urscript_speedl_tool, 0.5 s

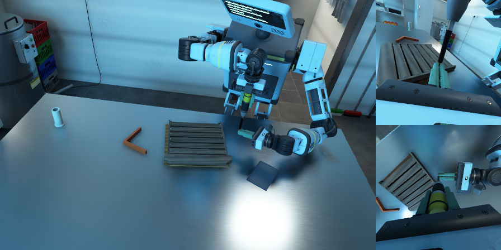R 302 666 1002, 0 100 0, 93 0 -36, 32. L 310 825 996, -83 15 54, 54 0 84, 2. Base. Camera 937, 5 63 78, 100 -7 0

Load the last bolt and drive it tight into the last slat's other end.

speedl(in_tool([-0.002, 0.003, 0.002, 0.00, 0.00, 0.00]), a=5) # right
rq_move(221) # right
speedl(in_tool([0.000, 0.000, 0.000, 0.00, 0.00, 0.00]), a=5) # left
rq_move(247) # left
set_base([0.000, 0.000, 0.000])
